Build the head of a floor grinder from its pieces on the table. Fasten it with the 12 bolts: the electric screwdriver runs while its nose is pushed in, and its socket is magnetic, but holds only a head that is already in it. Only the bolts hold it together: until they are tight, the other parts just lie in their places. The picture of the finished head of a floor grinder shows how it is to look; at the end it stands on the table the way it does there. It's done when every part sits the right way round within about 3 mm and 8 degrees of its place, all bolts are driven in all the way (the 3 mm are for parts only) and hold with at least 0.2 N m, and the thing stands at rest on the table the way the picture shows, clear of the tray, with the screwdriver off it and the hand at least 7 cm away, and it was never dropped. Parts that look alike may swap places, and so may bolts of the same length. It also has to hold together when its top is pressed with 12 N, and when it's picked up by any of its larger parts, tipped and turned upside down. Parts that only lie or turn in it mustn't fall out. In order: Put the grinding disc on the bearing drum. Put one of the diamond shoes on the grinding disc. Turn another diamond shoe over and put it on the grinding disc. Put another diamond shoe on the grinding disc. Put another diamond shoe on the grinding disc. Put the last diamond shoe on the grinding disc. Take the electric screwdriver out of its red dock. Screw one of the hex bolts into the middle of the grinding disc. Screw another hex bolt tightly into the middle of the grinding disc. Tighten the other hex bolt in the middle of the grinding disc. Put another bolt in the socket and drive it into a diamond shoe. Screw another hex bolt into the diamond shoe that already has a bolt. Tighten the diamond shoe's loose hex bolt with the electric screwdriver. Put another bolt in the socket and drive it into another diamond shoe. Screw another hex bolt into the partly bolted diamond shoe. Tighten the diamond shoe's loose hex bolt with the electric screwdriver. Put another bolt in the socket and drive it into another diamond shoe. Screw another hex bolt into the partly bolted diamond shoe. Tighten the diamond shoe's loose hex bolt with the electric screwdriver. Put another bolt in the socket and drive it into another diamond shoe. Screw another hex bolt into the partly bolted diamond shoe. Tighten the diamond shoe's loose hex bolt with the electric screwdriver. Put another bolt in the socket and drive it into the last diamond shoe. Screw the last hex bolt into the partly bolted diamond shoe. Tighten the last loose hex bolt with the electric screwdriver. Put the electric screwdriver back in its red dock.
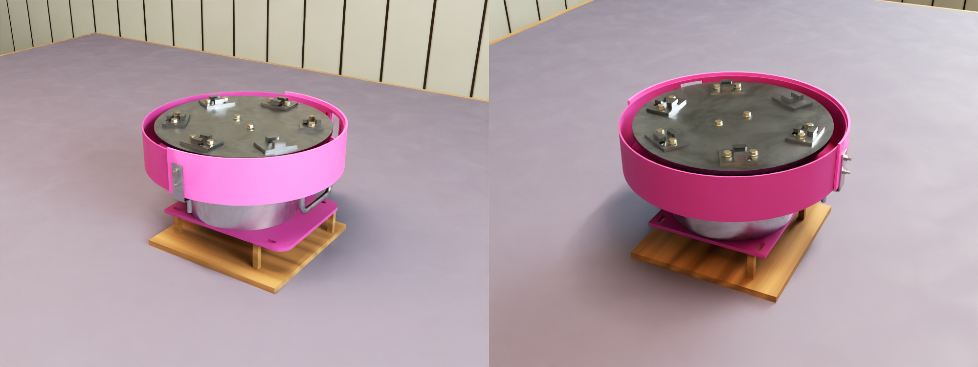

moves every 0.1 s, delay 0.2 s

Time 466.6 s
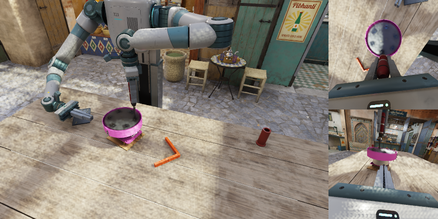C536 R408652439594510467467501406003e326622541 L467615429500600501474499596030e551540429

hold
hold
L501502501
L501500501
L501497501
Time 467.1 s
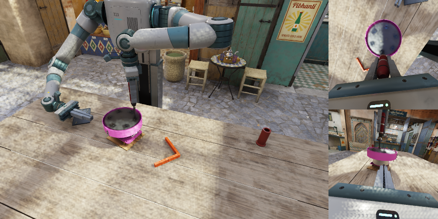C536 R408652439594510467467501406003e326622541 L467615429500600501474499596030e551540429

L501492501
L500490499
L500490495
R501499502 L500489491e498493499
Re501500498 L499493489
